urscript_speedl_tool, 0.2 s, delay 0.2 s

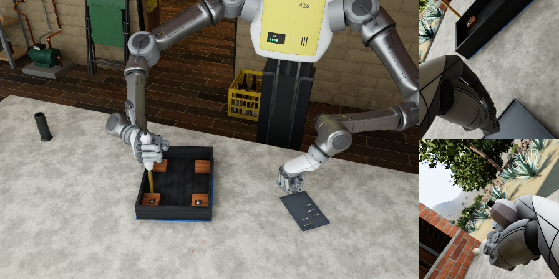R -105 610 793, 98 -4 -20, -20 -4 -98, 0, tips 23 66 114, 22 44 69, 6 44 69, -11 40 64. L 261 808 817, 1 99 -15, 100 0 7, 0, tips 19 -45 122, 20 -57 123, 7 -48 70, -11 -45 63. Base. Camera 863, 0 59 81, 100 0 0

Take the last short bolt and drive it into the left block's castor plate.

speedl(in_tool([0.040, -0.072, 0.214, 0.32, -0.01, 0.02]), a=5) # right
rq_move(255) # right
set_thumb([0.000, 0.000, 0.000]) # right
set_index([0.000, 0.000, 0.000]) # right
set_middle([0.000, 0.000, 0.000]) # right
set_ring([0.000, 0.000, 0.000]) # right
speedl(in_tool([0.026, -0.066, -0.027, 0.07, -0.87, 0.06]), a=5) # left
rq_move(255) # left
set_thumb([0.000, 0.000, 0.000]) # left
set_index([0.000, 0.000, 0.000]) # left
set_middle([0.000, 0.000, 0.000]) # left
set_ring([0.000, 0.000, 0.000]) # left
set_base([0.000, 0.000, 0.00])
